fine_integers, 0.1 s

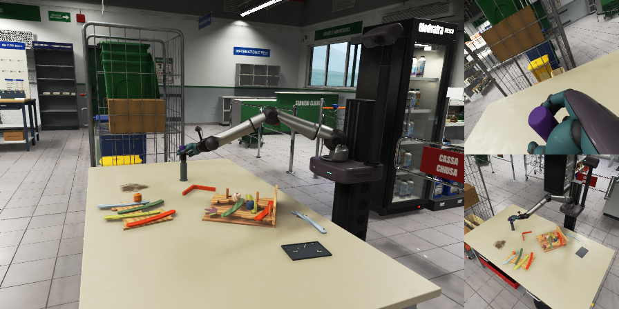R 759 -493 167, 83 -32 -46, -36 -93 0, 40, tips 15 21 124, 23 76 125, 6 76 125, -10 40 63, -21 39 58. Base. Camera 1220 1292 573, -40 -89 -22, -92 40 3
75938,-49262,16734,24909,-4658,15171,3975,1542,2138,12375,2334,7584,12483,595,7641,12451,-1012,4047,6342,-2102,3895,5762,0,0,0

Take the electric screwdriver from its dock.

75992,-49205,16783,24896,-4643,15192,2825,1538,2608,12329,2277,7161,12428,598,7207,12393,-1012,4044,6351,-2056,3944,5773,3,1,1
